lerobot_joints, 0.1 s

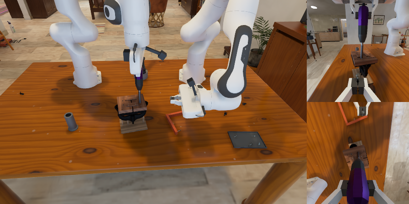R joints 1 1 39 121 0 58 -43, 477 -7 315, 1 0 -100, 99 -10 1, 32. L joints -23 27 25 133 81 82 23, 507 139 181, -8 -100 0, -100 8 0, 2. Camera 1118 3 669, -78 6 -63, 7 100 1
{"right_j1.pos": 1.5, "right_j2.pos": 0.5, "right_j3.pos": 38.9, "right_j4.pos": 120.8, "right_j5.pos": -0.5, "right_j6.pos": 58.1, "right_j7.pos": -43.3, "right_grip.pos": 40, "left_j1.pos": -22.6, "left_j2.pos": 27.1, "left_j3.pos": 24.8, "left_j4.pos": 132.8, "left_j5.pos": 81.2, "left_j6.pos": 81.7, "left_j7.pos": 23.1, "left_grip.pos": 2}

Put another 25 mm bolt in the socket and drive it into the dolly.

{"right_j1.pos": 1.5, "right_j2.pos": 0.9, "right_j3.pos": 38.9, "right_j4.pos": 121.0, "right_j5.pos": -0.7, "right_j6.pos": 57.7, "right_j7.pos": -43.1, "right_grip.pos": 29, "left_j1.pos": -22.6, "left_j2.pos": 27.1, "left_j3.pos": 24.8, "left_j4.pos": 132.9, "left_j5.pos": 81.2, "left_j6.pos": 81.7, "left_j7.pos": 23.1, "left_grip.pos": 0}
